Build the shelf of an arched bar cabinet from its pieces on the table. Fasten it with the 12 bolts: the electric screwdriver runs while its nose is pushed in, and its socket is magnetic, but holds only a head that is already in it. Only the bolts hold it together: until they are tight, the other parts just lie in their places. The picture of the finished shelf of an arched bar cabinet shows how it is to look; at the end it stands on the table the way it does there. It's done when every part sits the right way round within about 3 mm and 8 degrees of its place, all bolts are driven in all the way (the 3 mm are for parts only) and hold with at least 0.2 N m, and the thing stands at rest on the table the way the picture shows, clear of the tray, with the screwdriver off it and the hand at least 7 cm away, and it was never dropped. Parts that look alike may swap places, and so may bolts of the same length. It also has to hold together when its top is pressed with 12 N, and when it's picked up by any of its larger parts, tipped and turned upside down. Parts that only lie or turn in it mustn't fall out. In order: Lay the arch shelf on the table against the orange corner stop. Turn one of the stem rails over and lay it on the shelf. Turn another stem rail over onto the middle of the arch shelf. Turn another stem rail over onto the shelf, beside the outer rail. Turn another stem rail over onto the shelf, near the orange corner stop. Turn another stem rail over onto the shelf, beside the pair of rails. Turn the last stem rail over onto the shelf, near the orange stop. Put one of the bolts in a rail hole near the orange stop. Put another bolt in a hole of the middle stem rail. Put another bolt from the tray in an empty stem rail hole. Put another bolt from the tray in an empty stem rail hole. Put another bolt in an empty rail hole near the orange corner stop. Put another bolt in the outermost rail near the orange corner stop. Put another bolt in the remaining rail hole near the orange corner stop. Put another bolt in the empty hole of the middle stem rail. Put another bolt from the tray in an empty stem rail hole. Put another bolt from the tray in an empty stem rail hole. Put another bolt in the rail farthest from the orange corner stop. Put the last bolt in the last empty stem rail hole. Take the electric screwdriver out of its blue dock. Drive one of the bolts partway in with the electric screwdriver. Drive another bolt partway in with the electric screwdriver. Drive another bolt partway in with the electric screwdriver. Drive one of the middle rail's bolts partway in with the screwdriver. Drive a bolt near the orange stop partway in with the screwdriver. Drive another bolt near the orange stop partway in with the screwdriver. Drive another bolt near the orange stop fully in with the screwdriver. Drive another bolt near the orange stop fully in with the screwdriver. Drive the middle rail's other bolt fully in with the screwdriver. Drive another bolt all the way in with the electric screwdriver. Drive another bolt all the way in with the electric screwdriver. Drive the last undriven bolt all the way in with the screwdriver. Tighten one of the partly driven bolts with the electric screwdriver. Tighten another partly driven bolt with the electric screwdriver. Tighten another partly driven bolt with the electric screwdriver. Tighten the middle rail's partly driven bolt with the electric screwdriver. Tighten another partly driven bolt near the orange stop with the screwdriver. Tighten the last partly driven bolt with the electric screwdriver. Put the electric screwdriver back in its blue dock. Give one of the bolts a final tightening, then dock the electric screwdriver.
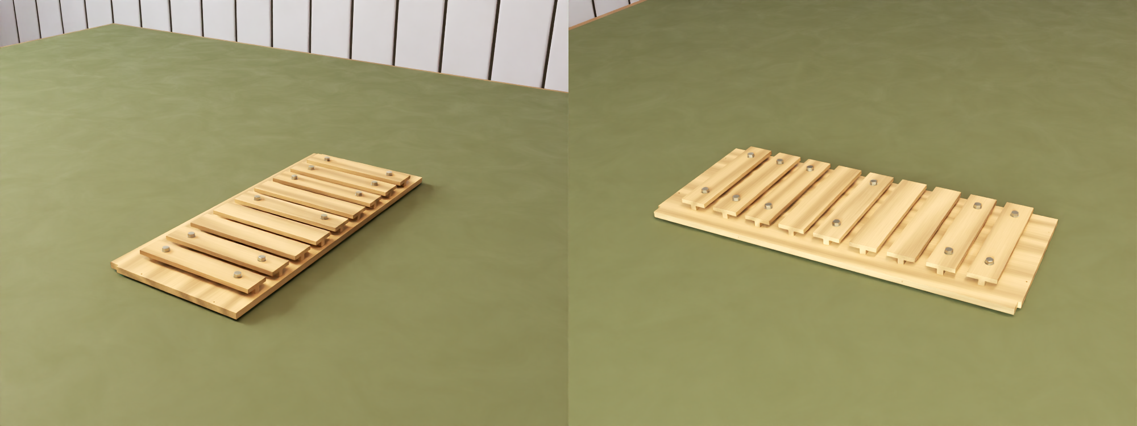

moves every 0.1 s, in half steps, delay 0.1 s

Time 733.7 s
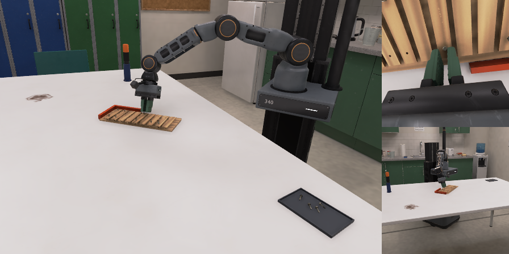C524 R456610534491594468404500528011e536523555

R500482500
R503488497499502498500
R511494488499506496500
R525496473499512490500
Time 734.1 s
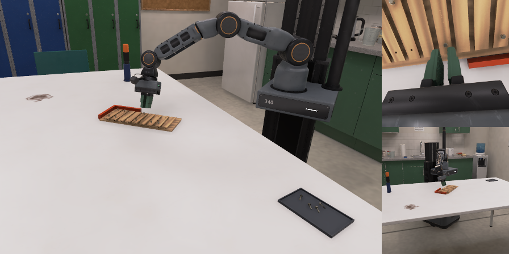C524 R456606534491594468404501529011e537521555

R541494456499518484500
R555490441497526478510
R568490429496532474500
R573490423497534470500
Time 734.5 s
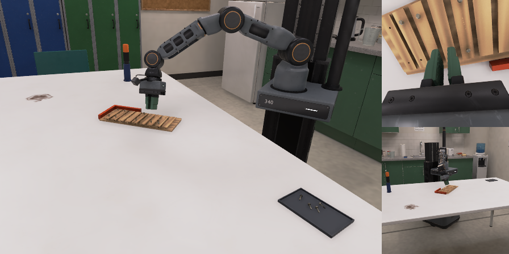C524 R466605524499594467411514544011e540514549

R576490420497534470500
R576490420497536470500
R573492419497536470500
R571494418495536470500
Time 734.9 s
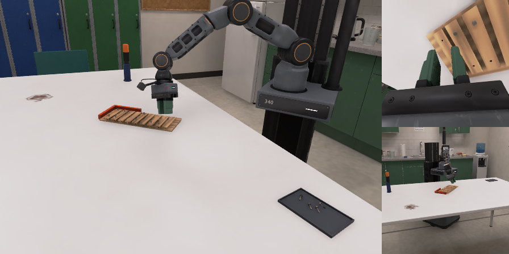C524 R483603506510593464431533565021e545507541

R573496417495536470500
R573496419495534470500
R571496419496534468500
R571496419496536468500
